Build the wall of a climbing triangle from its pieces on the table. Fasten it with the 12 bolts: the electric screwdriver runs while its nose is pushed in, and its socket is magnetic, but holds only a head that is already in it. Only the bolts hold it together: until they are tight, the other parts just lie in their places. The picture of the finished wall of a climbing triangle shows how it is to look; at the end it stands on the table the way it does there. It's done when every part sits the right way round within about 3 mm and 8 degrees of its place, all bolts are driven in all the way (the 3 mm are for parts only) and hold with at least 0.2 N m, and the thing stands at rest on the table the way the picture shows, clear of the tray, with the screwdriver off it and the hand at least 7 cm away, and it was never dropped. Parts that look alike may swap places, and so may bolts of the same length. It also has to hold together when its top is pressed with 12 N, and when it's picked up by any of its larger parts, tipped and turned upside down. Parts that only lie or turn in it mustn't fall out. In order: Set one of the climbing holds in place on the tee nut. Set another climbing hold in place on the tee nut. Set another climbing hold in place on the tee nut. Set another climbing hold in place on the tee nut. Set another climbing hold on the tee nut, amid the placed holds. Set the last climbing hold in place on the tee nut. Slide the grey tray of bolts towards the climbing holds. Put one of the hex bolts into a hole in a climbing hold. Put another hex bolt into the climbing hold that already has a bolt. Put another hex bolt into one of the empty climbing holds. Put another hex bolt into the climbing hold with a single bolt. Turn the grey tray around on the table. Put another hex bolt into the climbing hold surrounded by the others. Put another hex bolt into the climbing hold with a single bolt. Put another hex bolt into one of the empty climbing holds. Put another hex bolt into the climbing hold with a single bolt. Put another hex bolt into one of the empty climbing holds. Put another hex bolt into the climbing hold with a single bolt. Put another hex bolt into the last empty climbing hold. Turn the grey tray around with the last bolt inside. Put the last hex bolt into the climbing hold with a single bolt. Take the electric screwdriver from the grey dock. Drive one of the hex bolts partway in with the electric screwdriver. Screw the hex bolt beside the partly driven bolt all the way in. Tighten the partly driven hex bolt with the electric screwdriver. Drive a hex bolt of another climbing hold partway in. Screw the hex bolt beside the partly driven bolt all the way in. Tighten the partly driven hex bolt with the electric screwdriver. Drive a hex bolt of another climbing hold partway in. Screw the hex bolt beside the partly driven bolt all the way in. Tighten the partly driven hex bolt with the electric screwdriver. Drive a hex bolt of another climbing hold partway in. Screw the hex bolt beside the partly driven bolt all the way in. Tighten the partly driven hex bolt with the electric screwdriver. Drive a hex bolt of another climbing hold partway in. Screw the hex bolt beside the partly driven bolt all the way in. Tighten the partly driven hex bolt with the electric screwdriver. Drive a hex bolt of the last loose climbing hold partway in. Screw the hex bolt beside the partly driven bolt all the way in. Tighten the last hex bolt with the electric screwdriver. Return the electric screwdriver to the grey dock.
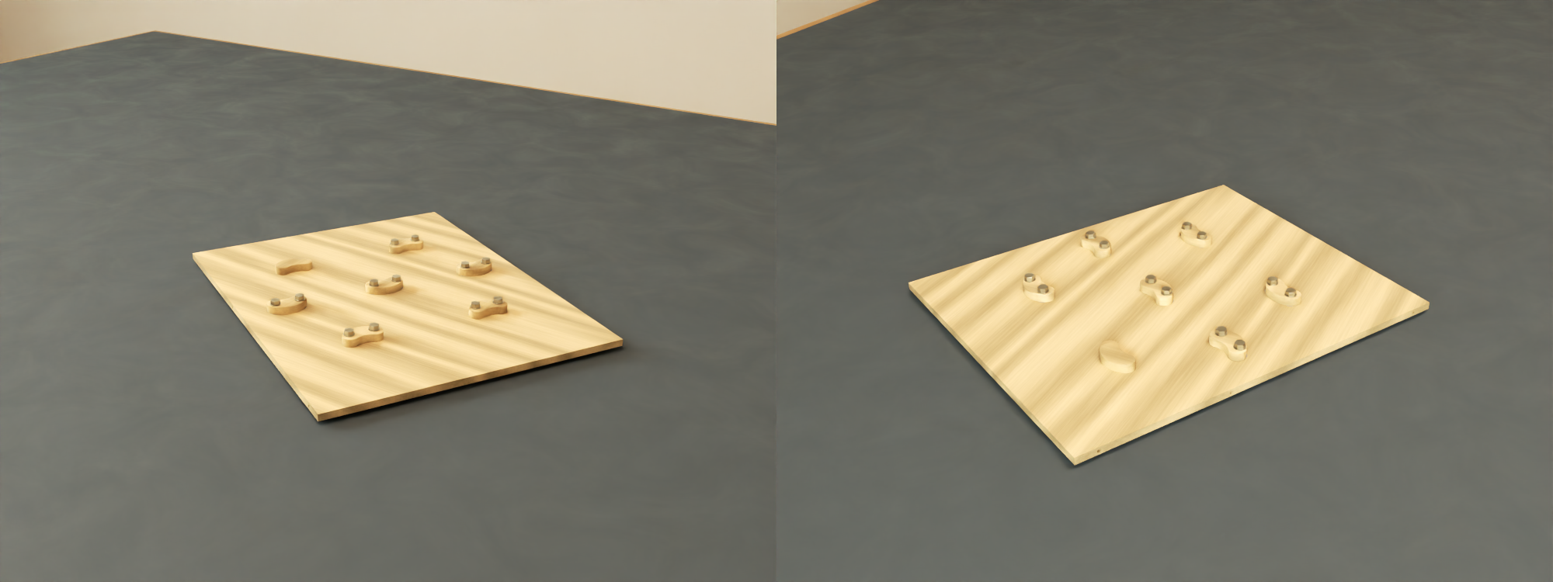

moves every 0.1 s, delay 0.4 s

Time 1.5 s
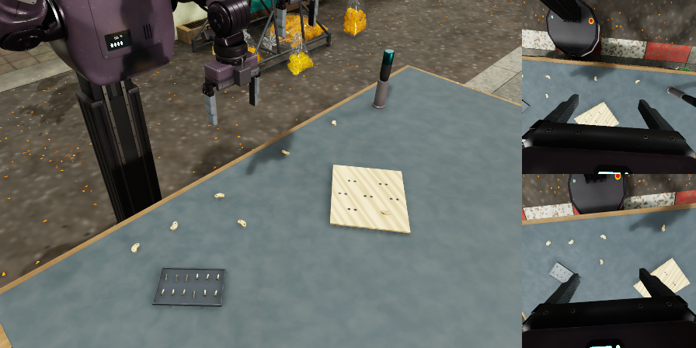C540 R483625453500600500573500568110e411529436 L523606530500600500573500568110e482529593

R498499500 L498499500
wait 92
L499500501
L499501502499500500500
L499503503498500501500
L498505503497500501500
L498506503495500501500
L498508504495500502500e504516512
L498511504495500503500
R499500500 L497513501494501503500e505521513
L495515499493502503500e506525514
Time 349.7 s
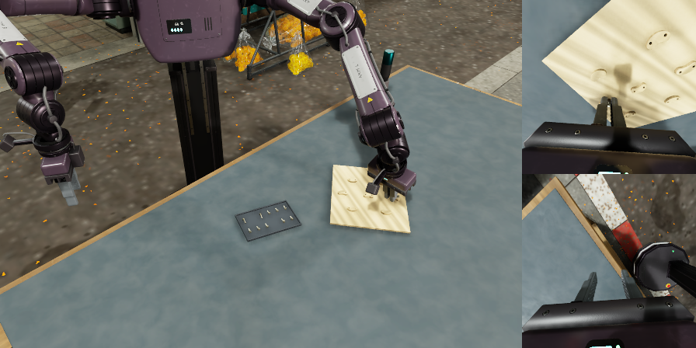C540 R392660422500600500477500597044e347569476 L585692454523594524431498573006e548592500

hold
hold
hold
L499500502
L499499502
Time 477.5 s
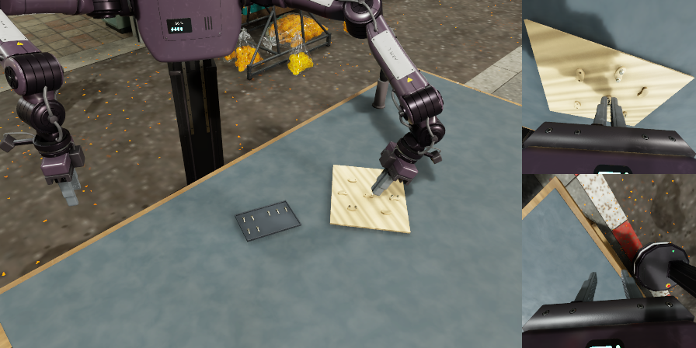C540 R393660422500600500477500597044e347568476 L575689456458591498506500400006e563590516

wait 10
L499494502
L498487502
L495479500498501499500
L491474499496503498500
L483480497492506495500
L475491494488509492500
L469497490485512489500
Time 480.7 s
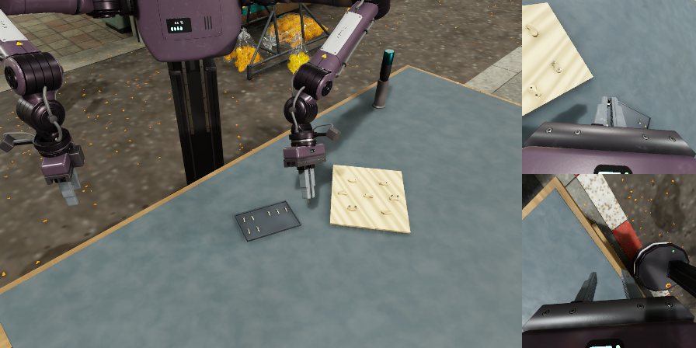C540 R393660422500600500477500597044e347568476 L526679439511581443427468440006e568582523

Re503502498 L478504492495506486500
L486511495496503490500
L494516500498501495500
L500520503
L502516502
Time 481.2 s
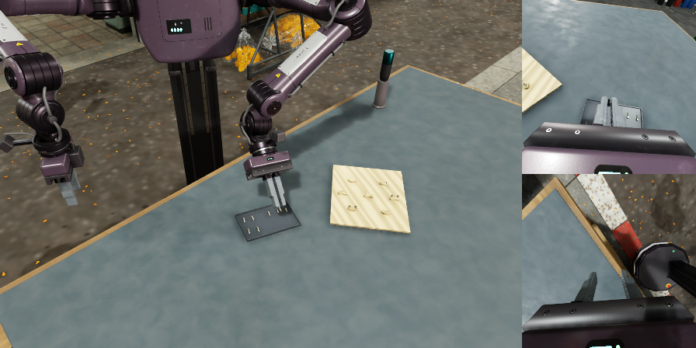C540 R392660422500600500477500597044e347569476 L508680432528563427409492459006e550587502

L500513502
L500510502
L499507502
L500504501
hold
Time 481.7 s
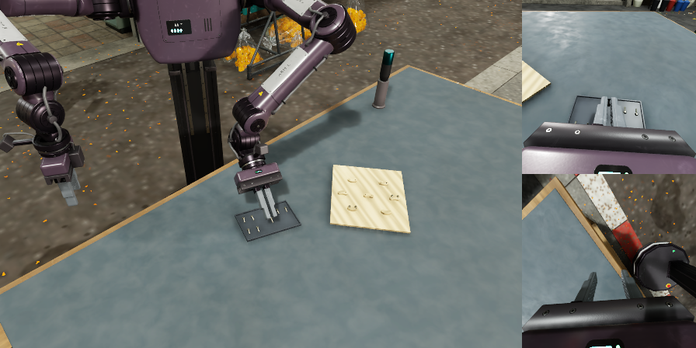C540 R392660422500600500477500597044e347569476 L504689431531558425408500462006e541593496

hold
hold
hold
hold
hold
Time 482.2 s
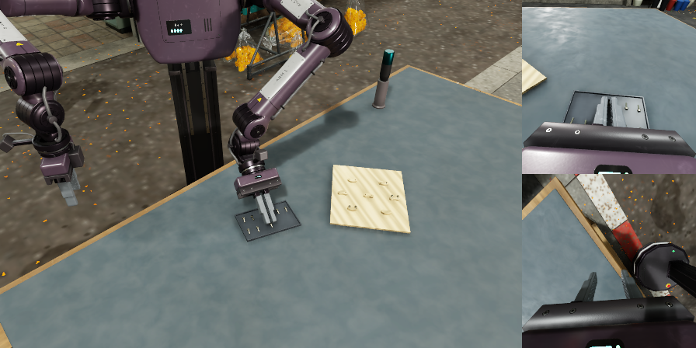C540 R392660422500600500477500597044e347569476 L504692431531558425408500462006e540594495

hold
hold
L501499502500500500514
L501499502500500500507
L500499501
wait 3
L501499501
L501497501
L501493502
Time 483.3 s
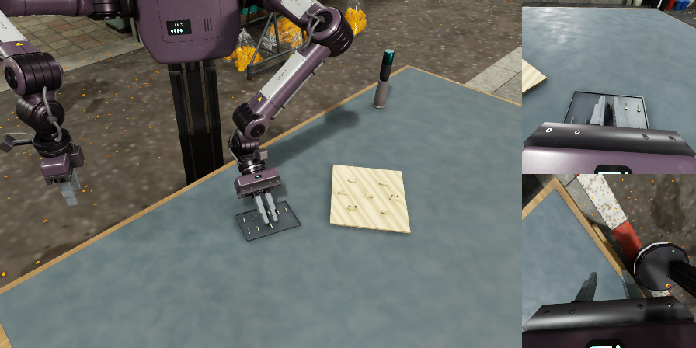C540 R392660422500600500477500597044e347569476 L504691431531558425408500462013e540594495

L501491501
L501492500
L500494500
hold
L501499501
hold
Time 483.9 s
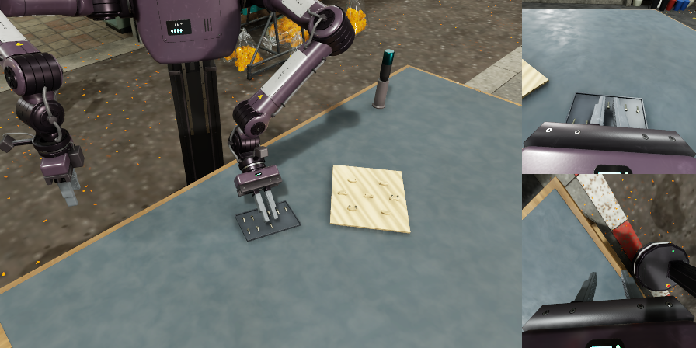C540 R392660422500600500477500597044e347569476 L504689431531558425408500462013e541593496

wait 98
L501496501
L500490501
L498482503499500499500
L494475505498500499500
L487478509497499499500
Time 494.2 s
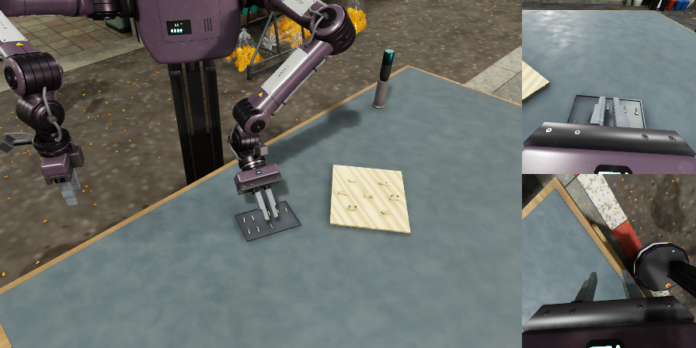C540 R392660422500600500477500597044e347569476 L504688431531558425408500462013e542592496

L479488513495497498500
L477502515495497498500
L480515514496498498500
L486521510497499498500
L493522505
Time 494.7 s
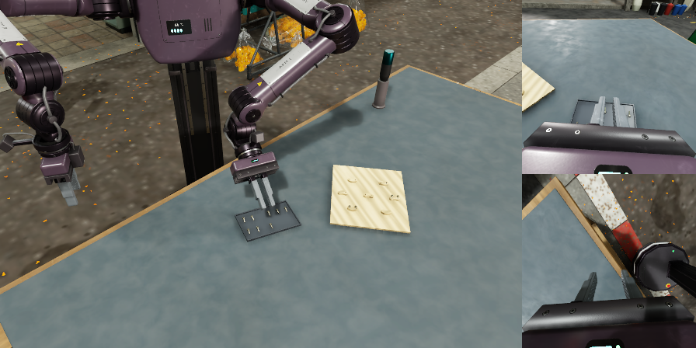C540 R392660422500600500477500597044e347569476 L501679432532556423408500461013e545594498

L498518502
L500514502
L500509502
hold
hold
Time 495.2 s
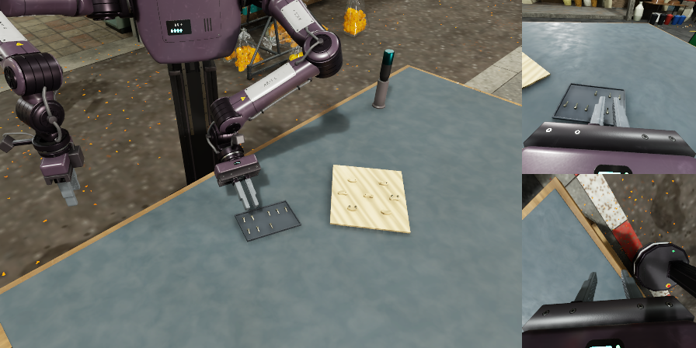C540 R392660422500600500477500597044e347569476 L492687438537550421409501458013e535609497

hold
hold
hold
hold
hold
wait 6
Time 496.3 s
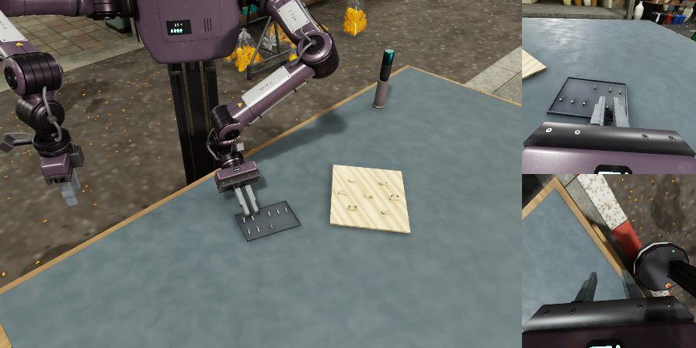C540 R392660422500600500477500597044e347569476 L492690438536550421409501458013e534608496

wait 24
L501501502
L501504502
L501505502500499501500
L501505501
hold
hold
hold
hold
L500500502
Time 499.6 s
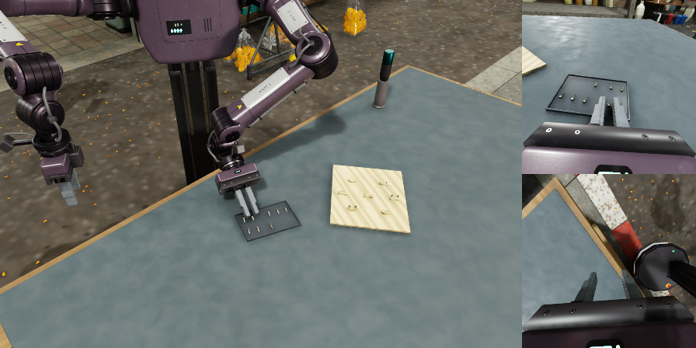C540 R392660422500600500477500597044e347569476 L492693438537550422409500458013e533609496

hold
hold
L501500501
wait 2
L500500501500500500497
hold
L501500501500500500497
L501500501500500500506
L501500501500500500506
L500500501500500500506
L500500501500500501506
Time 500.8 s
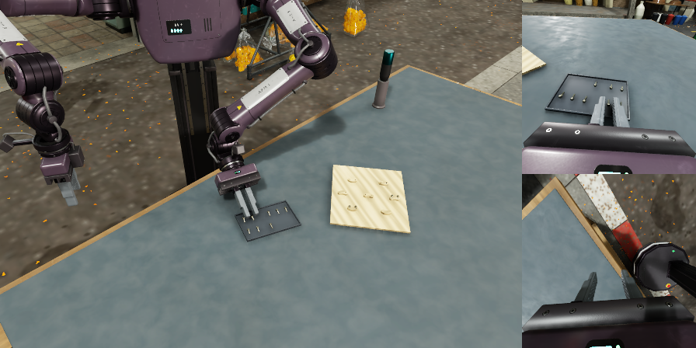C540 R392660422500600500477500597044e347569476 L492693438537550421409500458013e533609496

hold
L500500501500500500506
hold
hold
hold
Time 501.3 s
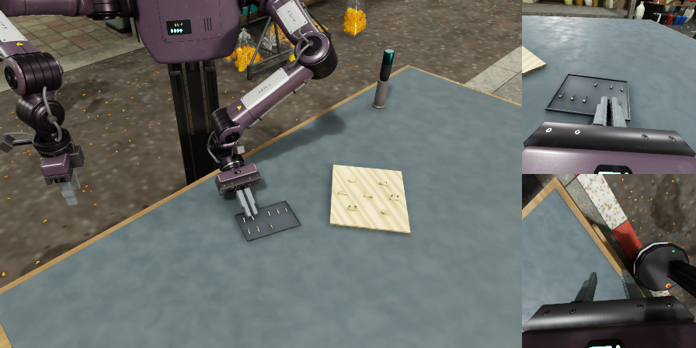C540 R392660422500600500477500597044e347569476 L492693438537550421409500458007e533609496

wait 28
L500499501500500500490
L501495501
L502487501500500501500
L503474502
L506466502501499503500
L515472503503497507500
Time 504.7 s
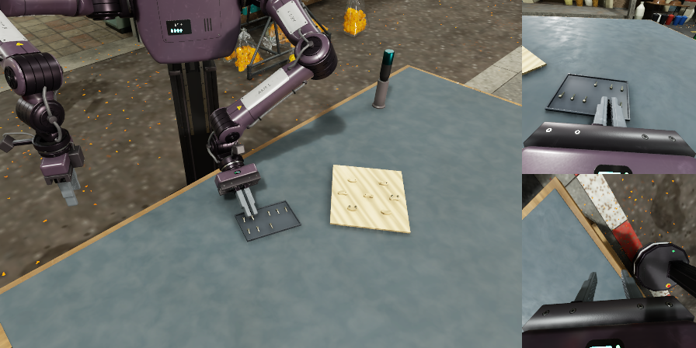C540 R392660422500600500477500597044e347569476 L492693438537550421409500458006e533609496

L524482504504496512500
L532493507506494518500
L538501509508492521500
L541503510509491522500
L542501511509490522500e537476541
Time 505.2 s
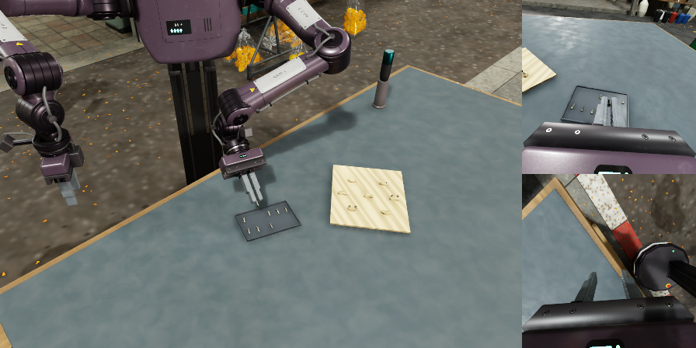C540 R392660422500600500477500597044e347569476 L497680439535555424411494455006e544608502

L543500511510490522500
L544500510510489521500
L543501510511488520500
L541501511512488520500
L541501511513487519500
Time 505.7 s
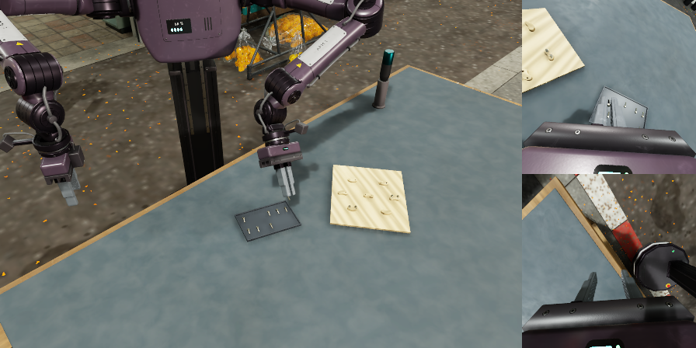C540 R393660422500600500477500597044e347568476 L518680444520577439428469438006e564591517

L541501510514487518500
L540500510514487517500
L539499510515486516500
L540497510516486515500
L539496510516487514500e494496481
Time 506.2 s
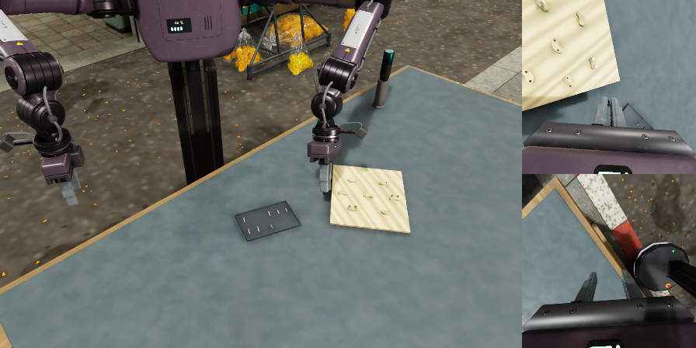C540 R393660422500600500477500597044e347568476 L544681449497593463462464415006e574587539

L537496511516487513500
L534497511515488511500
L527504509513490509500
L520512507510493506500
L511513504505496503500
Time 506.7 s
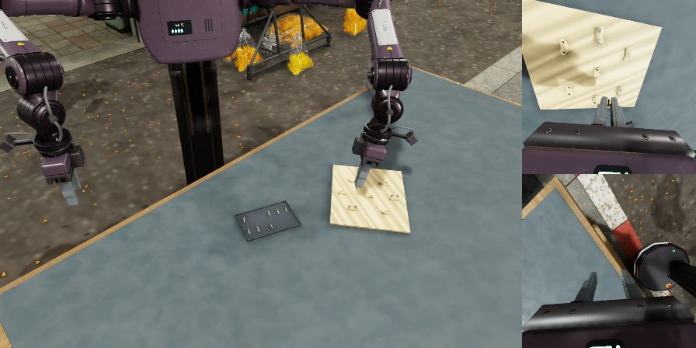C540 R393660422500600500477500597044e347569476 L564680454478596485491482402006e574586536

L503512502
L500507502
hold
hold
hold
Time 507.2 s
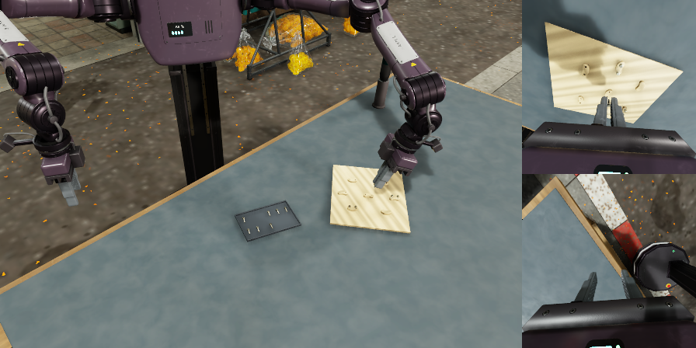C540 R393660422500600500477500597044e347570476 L576684457466594498506500400006e567589522

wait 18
L499500501
L499503501
L499507501
L499509500
L498509500
L498506501
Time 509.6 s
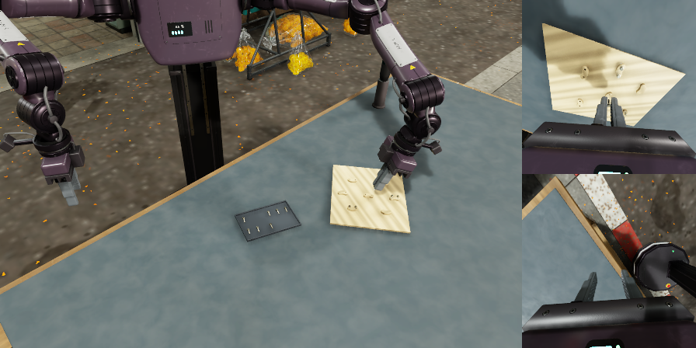C540 R393660422500600500477500597044e347570476 L576686457467594498506500400006e567590521

L499503502
L499502503
L499503503
hold
hold
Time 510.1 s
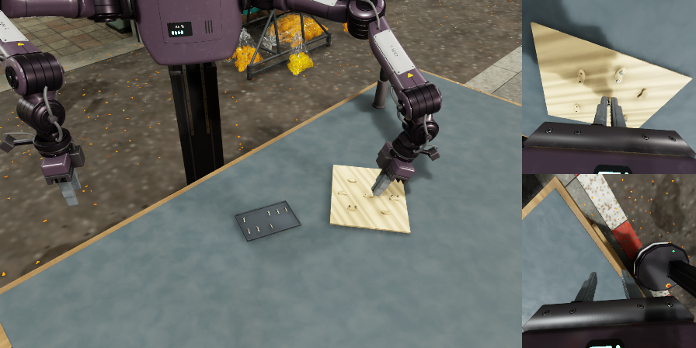C540 R393660422500600500477500597044e347570476 L575690457467594498506500400006e566592520

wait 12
L499502503
L498501503
L498500503
hold
L499500502
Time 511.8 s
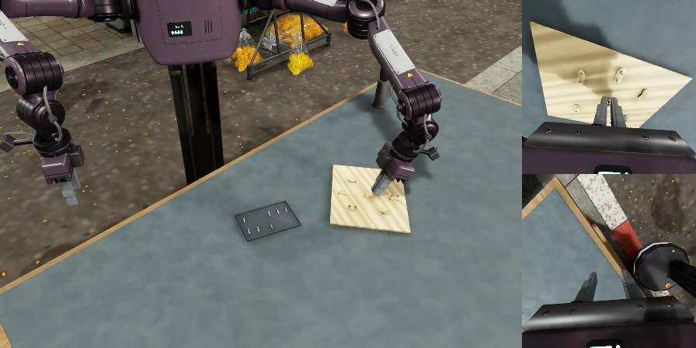C540 R393660422500600500477500597044e347570476 L575690457467594497506499400006e566592520

L499500501
L499501501
L499501501
hold
hold
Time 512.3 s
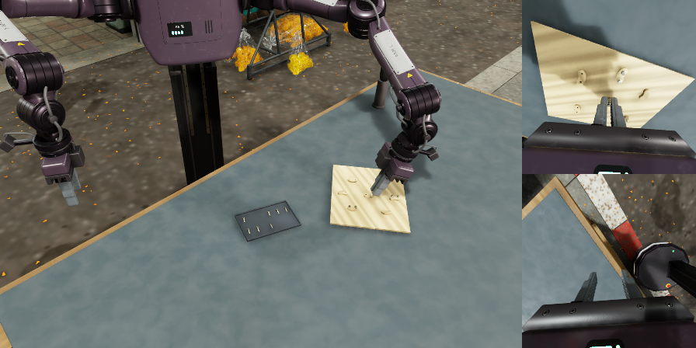C540 R393660422500600500477500597044e347570476 L575691457467594498506500400006e566593520

L499499501
hold
hold
hold
hold
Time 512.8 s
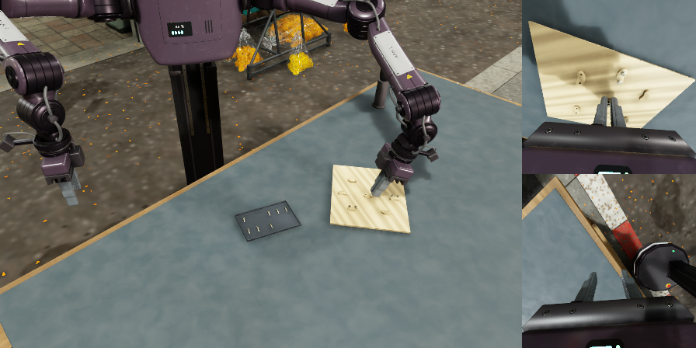C540 R393660422500600500477500597044e347570476 L575691457467594498506500400006e566593520

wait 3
L499500501
hold
L499501501
L499501501
L499502501
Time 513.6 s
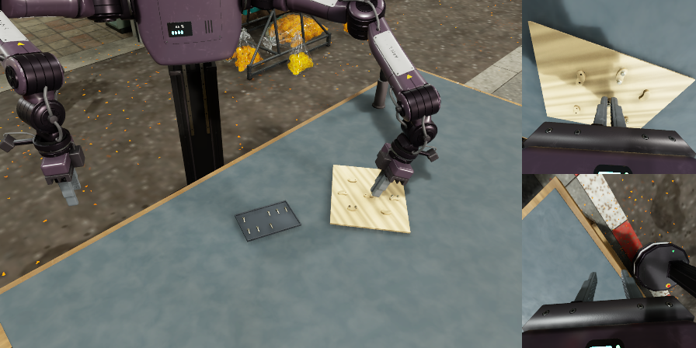C540 R393660422500600500477500597044e347570476 L575691457467594498506500400006e566593520

L499503501
hold
hold
hold
hold
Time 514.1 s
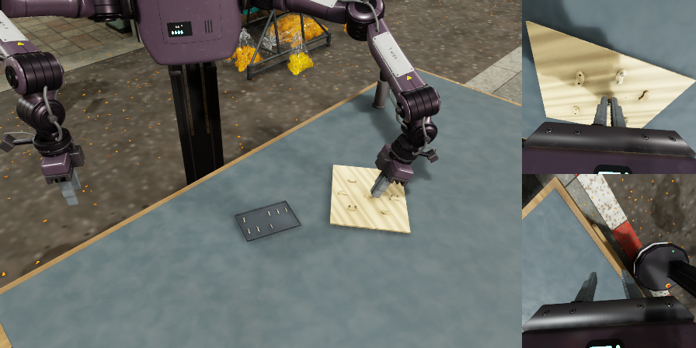C540 R393660422500600500477500597044e347570476 L575692457467594498506500400006e565593519

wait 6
L499502502
L499501502
hold
hold
hold
hold
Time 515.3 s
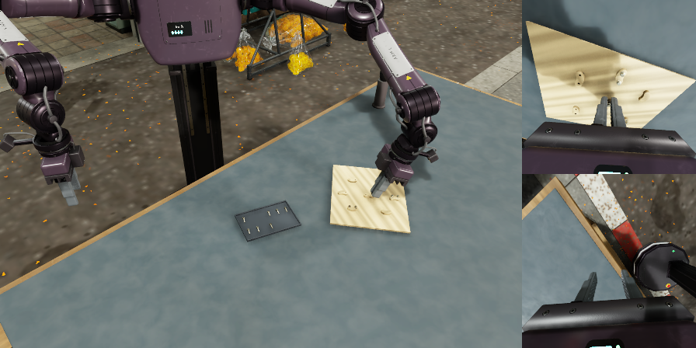C540 R393660422500600500477500597044e347570476 L575692457467594498506500400006e565593519

hold
L499502502
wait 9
L498501502
hold
L498501503
L498500503
hold
L499501503
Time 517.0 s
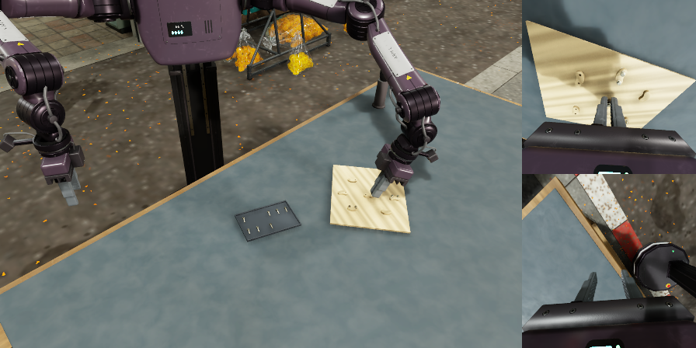C540 R393660422500600500477500597044e347570476 L575692457467594498506500400006e565593520

L499501502501500500500
hold
hold
hold
hold
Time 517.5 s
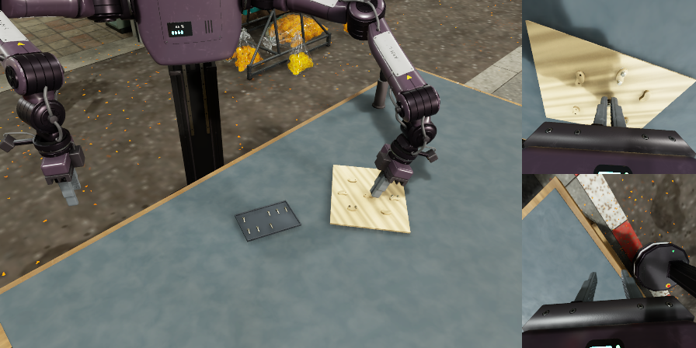C540 R393660422500600500477500597044e347570476 L575692457467594498506500400006e566593520

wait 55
L499502502500500500515
L499502502500500500507
hold
hold
hold
hold
L498496502
L498491502
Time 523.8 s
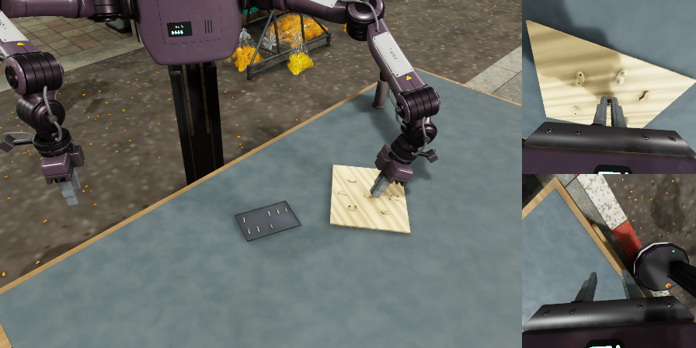C540 R393660422500600500477500597044e347570476 L575692457467594498506500400013e565594519

L498485501
L497476500498501499500
L493472499496503498500
L485479496492507495500
L476489493488510492500
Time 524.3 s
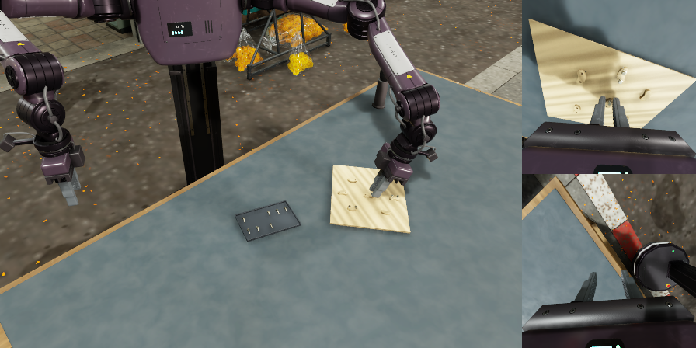C540 R393660422500600500477500597044e347570476 L575690457467594498506500400013e566593520

L470497491485512490500
L467500489484514488500
L466501488483514486500
L466500487483514486500
L464499488485514485500e500499500
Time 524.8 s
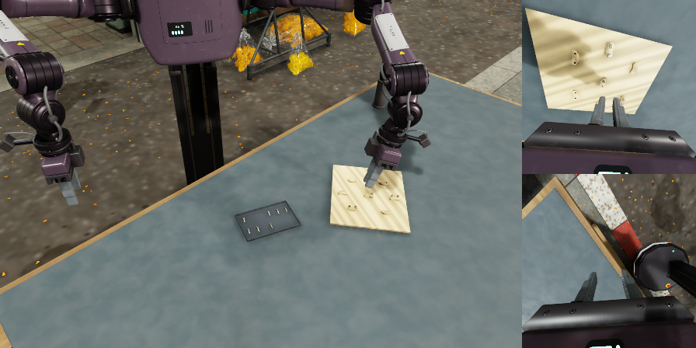C540 R393660422500600500477500597044e347570476 L567681454475596488493486401013e572587531

L464498489486514484500
L464498488486514483500
L465500487486514482500
L466499486487513482500e491504477
L466499487488512481500
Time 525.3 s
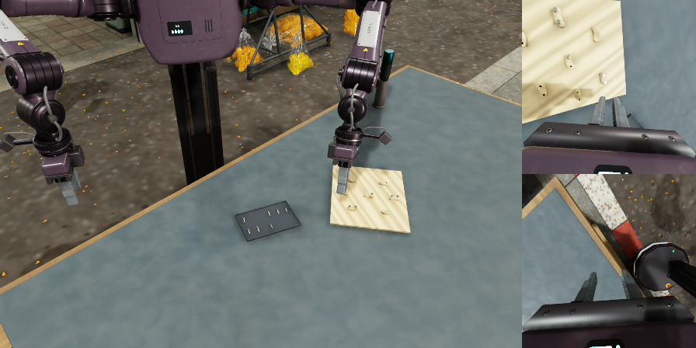C540 R393659422500600500477500597044e347569476 L546681446497592461457463418013e574587538

L465498487488512480500
L464498488489511480500
L464497488489510479500e475506460
L465496489489510478500
L468496490491509479500
